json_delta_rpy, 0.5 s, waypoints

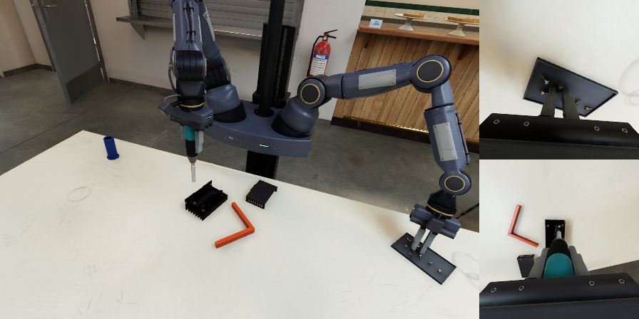R 468 -91 1011, 2 0 -100, -18 -98 0, 33. L 374 612 778, 33 -9 -94, 27 96 0, 11. Base. Camera 1037 223 1420, -78 -24 -57, -33 94 6

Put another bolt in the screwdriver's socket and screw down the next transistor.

{"right": {"position": {"x": 0.0, "y": 0.1, "z": 0.9}, "rotation": {"roll": 0.1, "pitch": 0.0, "yaw": 0.0}, "grip": 0.00}, "left": {"position": {"x": 0.3, "y": 0.5, "z": -0.2}, "rotation": {"roll": 0.0, "pitch": -0.1, "yaw": 0.0}, "grip": 0.00}, "base": {"forward": 0.0, "left": 0.1, "turn_left": 0.0}}
